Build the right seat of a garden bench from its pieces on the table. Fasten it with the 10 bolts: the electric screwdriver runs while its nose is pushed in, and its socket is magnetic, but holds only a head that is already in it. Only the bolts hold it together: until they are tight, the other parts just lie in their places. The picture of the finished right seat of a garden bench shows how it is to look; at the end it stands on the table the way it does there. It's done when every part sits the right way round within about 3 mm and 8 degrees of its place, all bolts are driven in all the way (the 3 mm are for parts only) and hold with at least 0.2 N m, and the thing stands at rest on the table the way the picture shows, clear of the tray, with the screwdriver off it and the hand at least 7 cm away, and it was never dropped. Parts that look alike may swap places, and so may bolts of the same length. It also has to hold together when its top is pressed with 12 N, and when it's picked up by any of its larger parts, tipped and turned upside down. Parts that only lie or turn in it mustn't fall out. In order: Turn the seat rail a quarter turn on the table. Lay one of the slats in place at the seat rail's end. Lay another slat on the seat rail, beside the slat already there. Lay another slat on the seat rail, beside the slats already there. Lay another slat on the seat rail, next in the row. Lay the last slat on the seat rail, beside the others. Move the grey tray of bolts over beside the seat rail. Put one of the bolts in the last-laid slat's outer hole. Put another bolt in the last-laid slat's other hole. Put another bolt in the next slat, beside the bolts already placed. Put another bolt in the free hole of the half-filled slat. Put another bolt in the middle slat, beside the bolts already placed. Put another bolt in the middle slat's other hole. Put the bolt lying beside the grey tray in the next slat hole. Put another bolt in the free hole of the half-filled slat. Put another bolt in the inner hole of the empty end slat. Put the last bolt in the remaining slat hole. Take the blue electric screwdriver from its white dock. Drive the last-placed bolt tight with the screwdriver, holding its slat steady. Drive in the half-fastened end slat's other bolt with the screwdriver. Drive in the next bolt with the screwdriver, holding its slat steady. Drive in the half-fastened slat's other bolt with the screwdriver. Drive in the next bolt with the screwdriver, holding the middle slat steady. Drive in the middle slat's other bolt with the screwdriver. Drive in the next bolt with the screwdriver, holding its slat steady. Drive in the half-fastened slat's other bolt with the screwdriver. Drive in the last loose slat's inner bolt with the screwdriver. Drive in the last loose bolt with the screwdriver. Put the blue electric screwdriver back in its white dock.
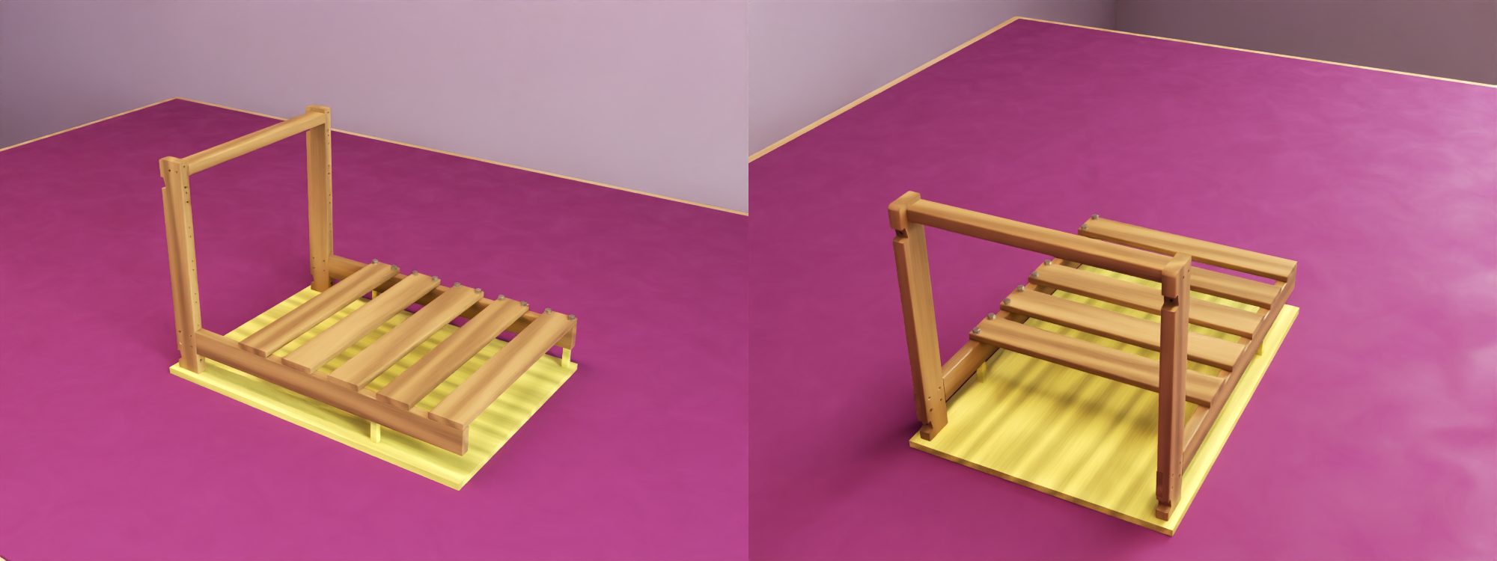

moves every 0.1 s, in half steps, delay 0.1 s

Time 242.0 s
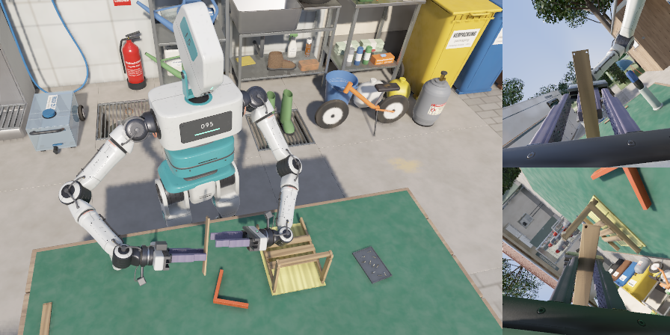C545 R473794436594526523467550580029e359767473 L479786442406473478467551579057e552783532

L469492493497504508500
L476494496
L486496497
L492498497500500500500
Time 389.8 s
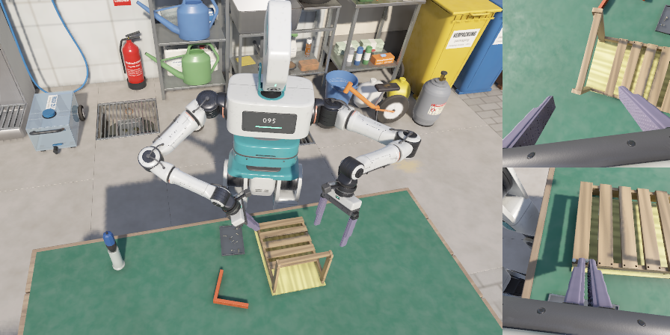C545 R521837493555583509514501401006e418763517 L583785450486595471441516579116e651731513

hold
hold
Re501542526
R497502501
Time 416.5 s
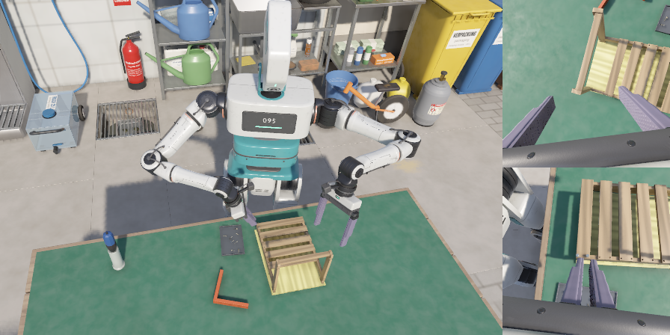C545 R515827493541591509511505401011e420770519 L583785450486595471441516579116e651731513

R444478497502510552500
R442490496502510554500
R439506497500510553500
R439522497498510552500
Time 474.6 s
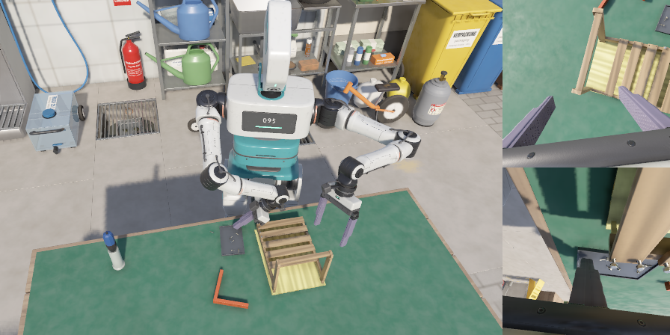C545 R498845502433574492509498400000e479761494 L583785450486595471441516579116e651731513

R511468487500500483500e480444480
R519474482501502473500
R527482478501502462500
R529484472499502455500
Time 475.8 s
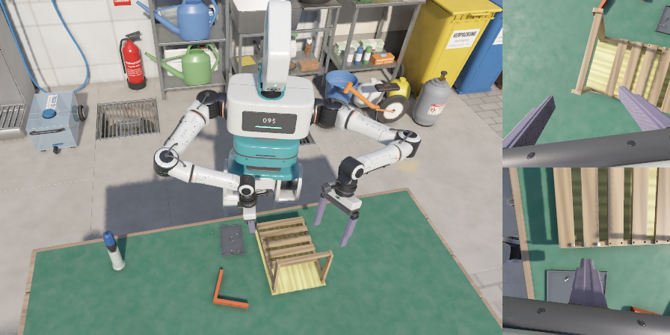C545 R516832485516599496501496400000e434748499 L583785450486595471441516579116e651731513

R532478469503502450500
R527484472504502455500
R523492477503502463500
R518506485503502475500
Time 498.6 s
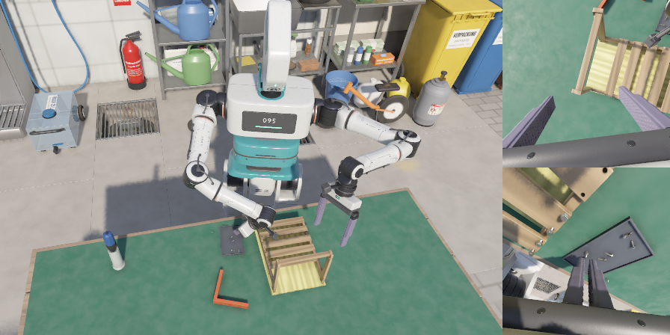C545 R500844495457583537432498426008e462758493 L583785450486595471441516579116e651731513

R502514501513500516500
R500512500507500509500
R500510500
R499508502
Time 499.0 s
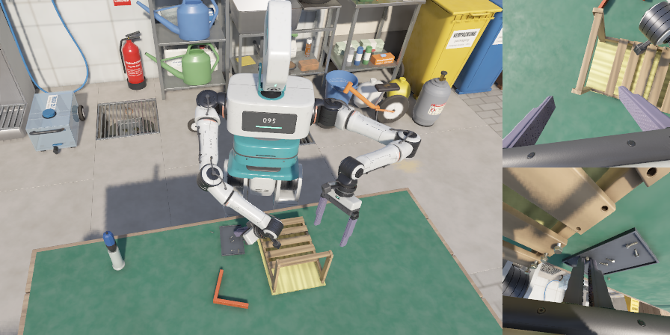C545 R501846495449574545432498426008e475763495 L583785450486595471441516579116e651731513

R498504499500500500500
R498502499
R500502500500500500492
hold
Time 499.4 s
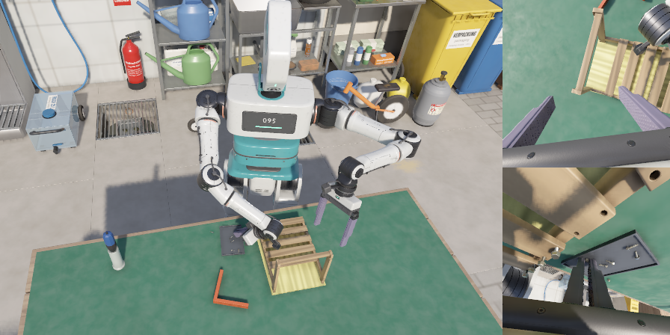C545 R500847495449574545432498426008e475764495 L583785450486595471441516579116e651731513

hold
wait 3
R500500500
R500498500
R500492500
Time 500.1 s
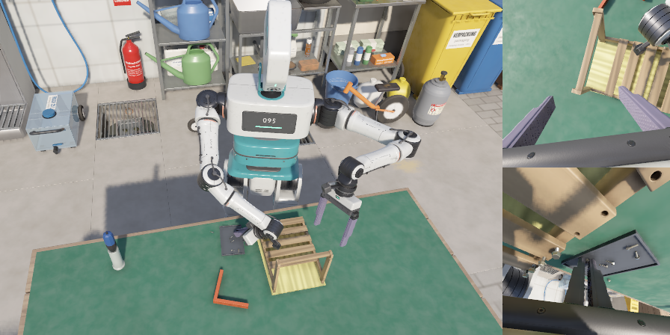C545 R500847495449574545432498426006e475764495 L583785450486595471441516579116e651731513

R503482499
R501472498501500498500
R503468497499498491500
R509470493499496480500
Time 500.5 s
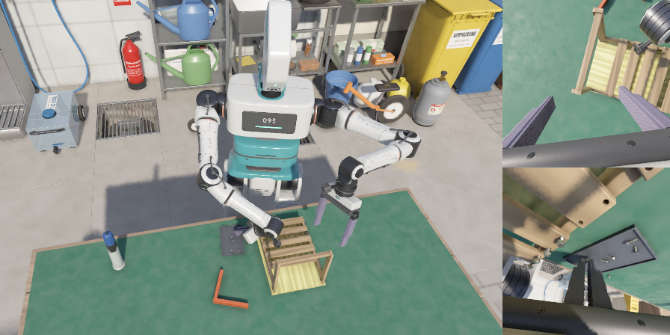C545 R501843495450574544433499426006e474762494 L583785450486595471441516579116e651731513

R519474488498492470500
R527478484497490461500
R530484483496488454500
R533486480491486448500
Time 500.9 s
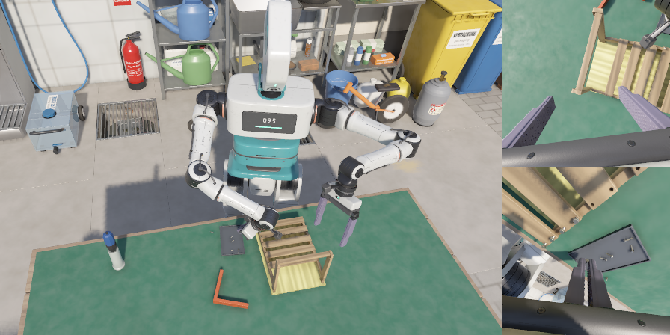C545 R504838493465585540438511422006e463756493 L583785450486595471441516579116e651731513

R533484478489484447500
R533482478487482448500
R533482478484482450500
R532482477482482449500
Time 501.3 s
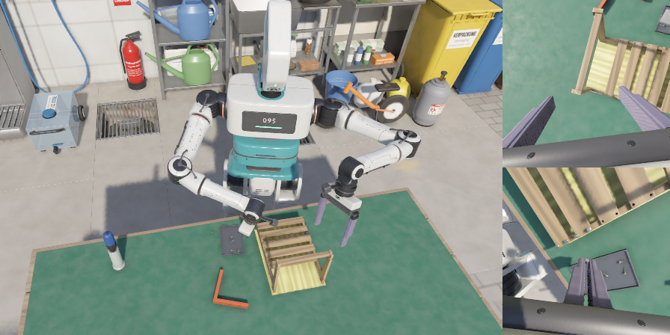C545 R511835488497595530457526414006e446754495 L583785450486595471441516579116e651731513

R532480476478482449500
R531480473475484452500
R532480476474484454500e443510539
R532480477471484456500
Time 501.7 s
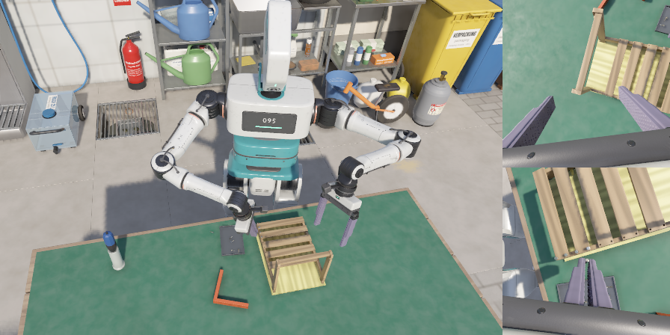C545 R518831482530594515479522405006e432757503 L583785450486595471441516579116e651731513

R528484481472486460500
R523492483476490468500
R516506487483494477500
R512518491488496485500
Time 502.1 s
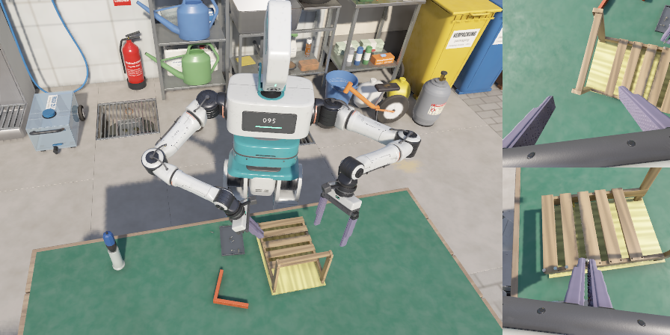C545 R524828477556583501494506400006e422760511 L583785450486595471441516579116e651731513

R506524496494498494500
R501526498
R500520500
R499512502500500500500
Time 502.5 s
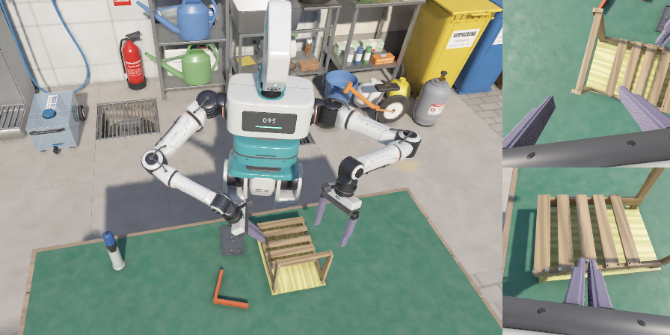C545 R526833476561579498496501400006e422764514 L583785450486595471441516579116e651731513

R500506500
R500502500
hold
hold
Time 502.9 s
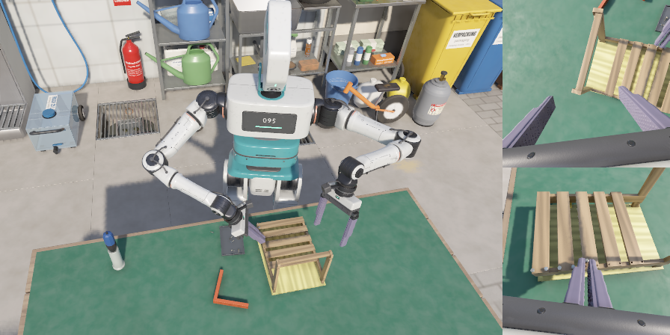C545 R526834476562579498496501400006e422765514 L583785450486595471441516579116e651731513

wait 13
R496502499
R494504498
R492506499
R492506499
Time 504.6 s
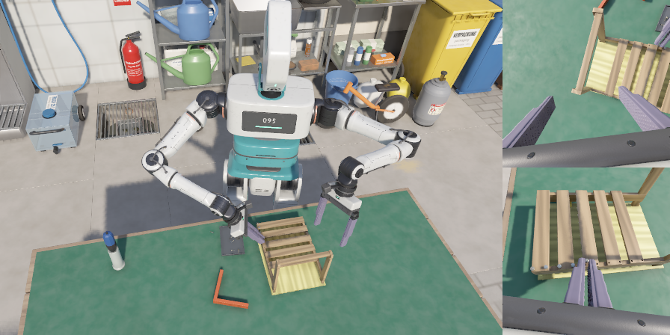C545 R525835476561579498496501400006e422765514 L583785450486595471441516579116e651731513

R496504501501502498500
R502504501
R503506499500500500500
R503508499
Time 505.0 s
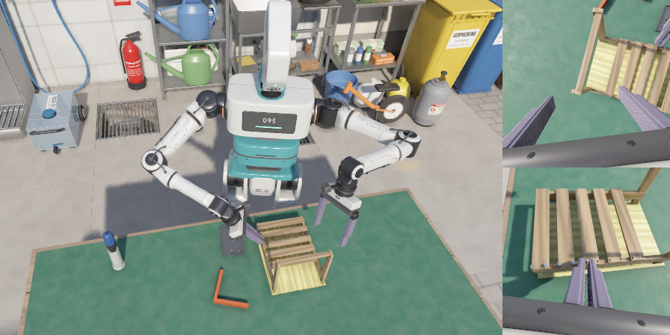C545 R525836476562578498495501400006e421766515 L583785450486595471441516579116e651731513

R500508500
R500500500
R498498499
hold
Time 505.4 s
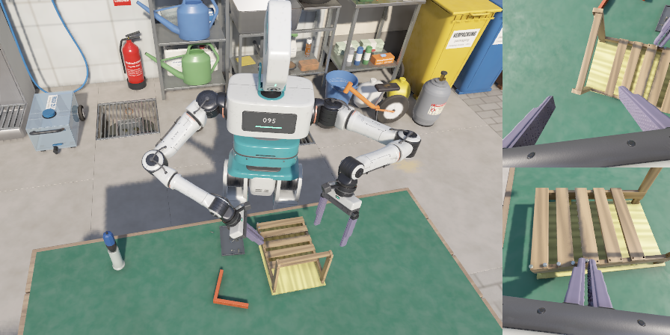C545 R525836476562578498496501400006e421766515 L583785450486595471441516579116e651731513

R500498500
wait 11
R500498500
R499498502
R501500503
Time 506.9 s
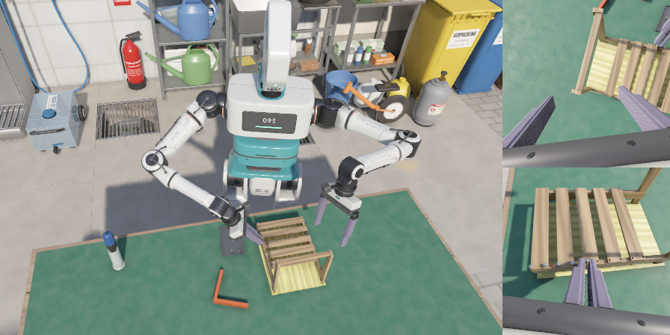C545 R525836476562579498496501400006e421766515 L583785450486595471441516579116e651731513

R501502503
R501502503
R499502502
R498502499
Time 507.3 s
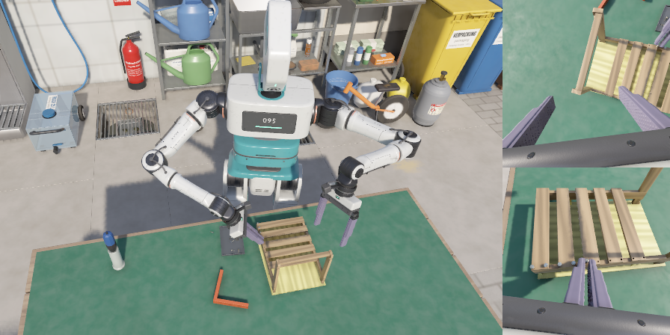C545 R525836476562579498496501400006e421766515 L583785450486595471441516579116e651731513

R499502497
R501500498
R503502499
R502502501
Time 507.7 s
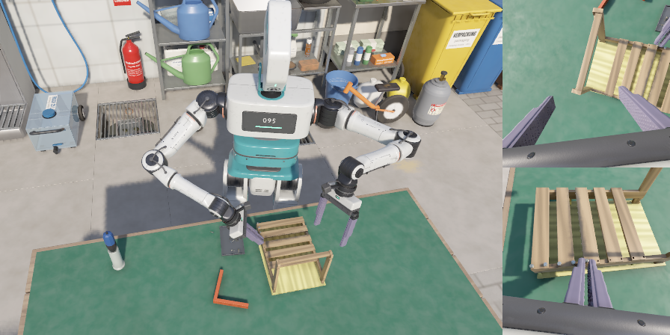C545 R525837476562578498496501400006e421766515 L583785450486595471441516579116e651731513

hold
hold
hold
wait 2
Re503526516
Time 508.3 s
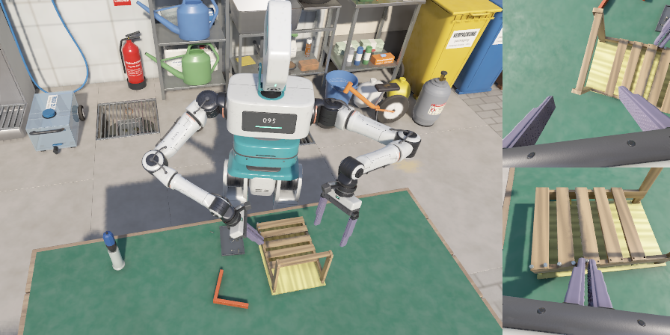C545 R525837476562579498496501400006e421766515 L583785450486595471441516579116e651731513

hold
R499504502
R499506502502500501500
R499508504
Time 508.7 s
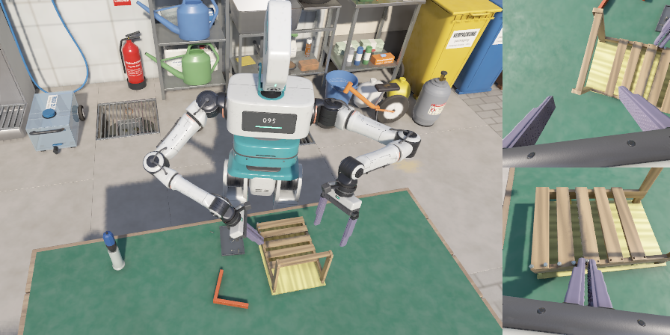C545 R525837476562579498496501400006e422770517 L583785450486595471441516579116e651731513

R499508504
hold
R499496502
hold
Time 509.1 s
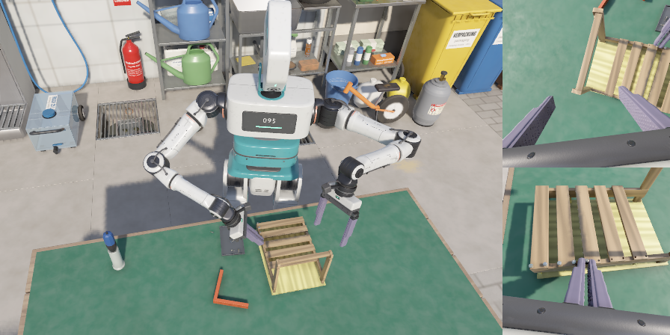C545 R525838476562579498495501400006e422770517 L583785450486595471441516579116e651731513

R500496500
hold
hold
hold
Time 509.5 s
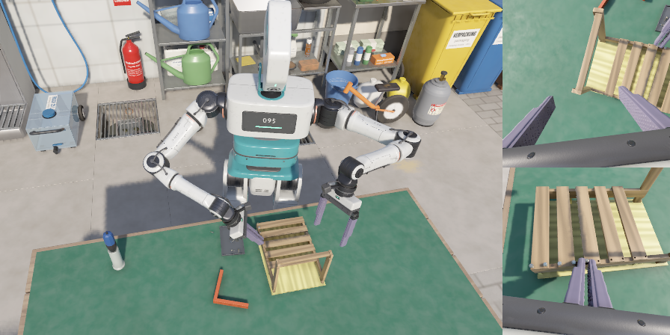C545 R525837476562579499496502400006e422770517 L583785450486595471441516579116e651731513

hold
hold
hold
hold
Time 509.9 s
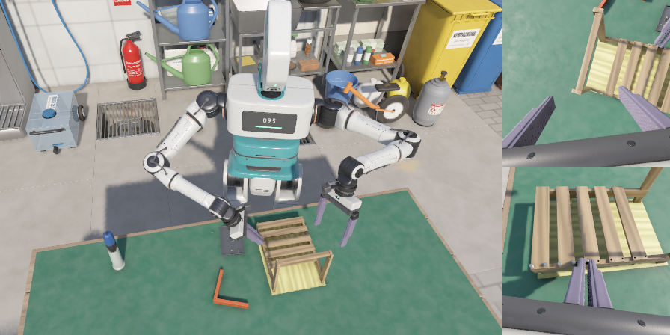C545 R525837476562579499496502400006e422770517 L583785450486595471441516579116e651731513

hold
hold
hold
hold
R499502502
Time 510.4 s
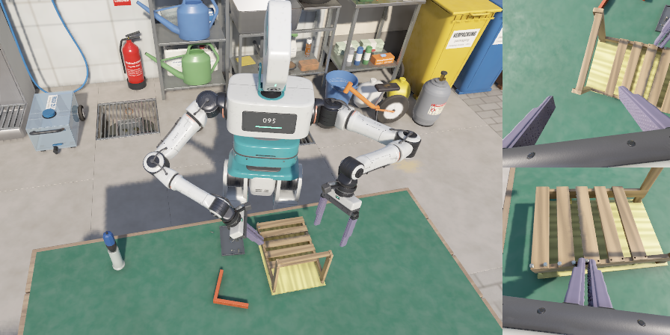C545 R525837476562579499496502400006e422770517 L583785450486595471441516579116e651731513

R499504502
R499506502
R500506500
hold
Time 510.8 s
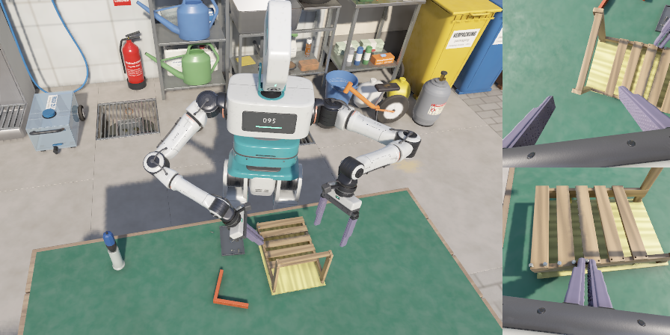C545 R525838476562579499496502400006e422770517 L583785450486595471441516579116e651731513

hold
hold
hold
hold
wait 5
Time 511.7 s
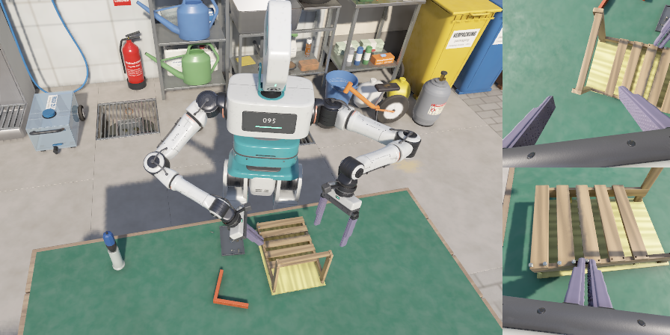C545 R525838476562579499496502400006e422770517 L583785450486595471441516579116e651731513

hold
hold
hold
hold
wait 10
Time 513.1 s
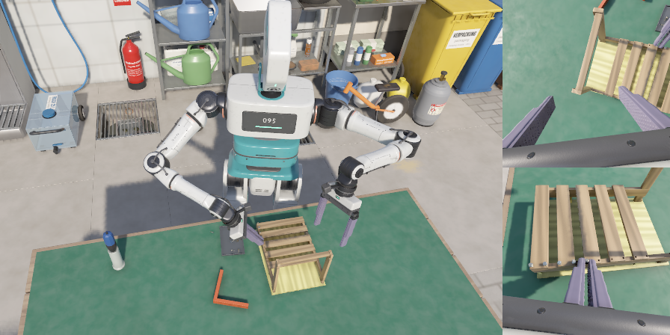C545 R525838476562579499496502400006e422770517 L583785450486595471441516579116e651731513

hold
hold
hold
hold
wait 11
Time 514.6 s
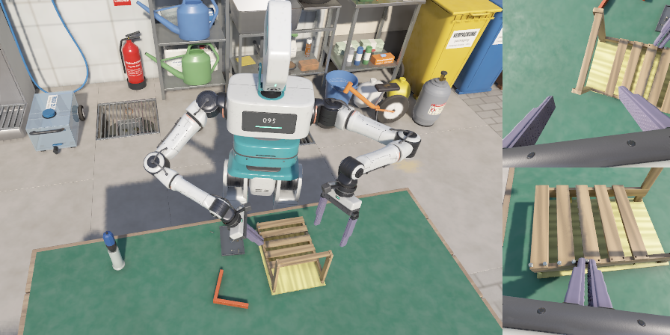C545 R525838476562579499496502400006e422770517 L583785450486595471441516579116e651731513

hold
hold
hold
hold
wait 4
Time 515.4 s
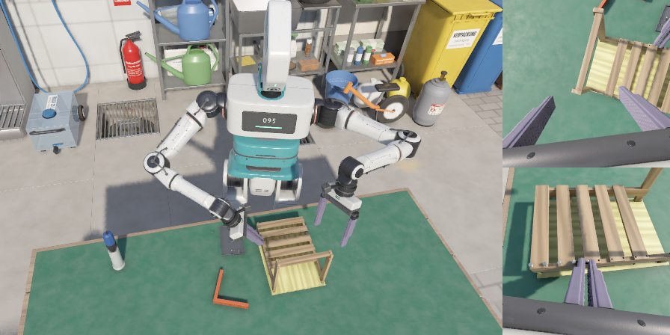C545 R525838476562579499496502400006e422770517 L583785450486595471441516579116e651731513

hold
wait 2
R499500502500500500514
R500500500500500500505
hold
